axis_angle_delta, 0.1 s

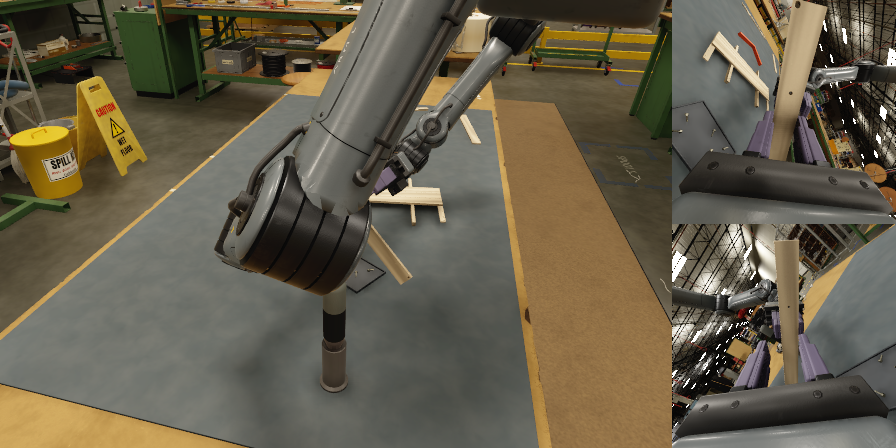R 301 -46 191, 0 100 1, 71 1 -70, 41. L 308 29 185, 0 -99 -12, -62 -9 78, 30. Base. Camera -86 663 626, 46 -70 -54, -83 -55 1

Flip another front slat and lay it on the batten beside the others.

right position: 0.1 1.4 0.0; rotation: -0.79 0.54 -0.30 0.2
left position: -0.8 -1.4 0.4; rotation: -0.67 -0.74 -0.03 8.1; gripper: 2.8
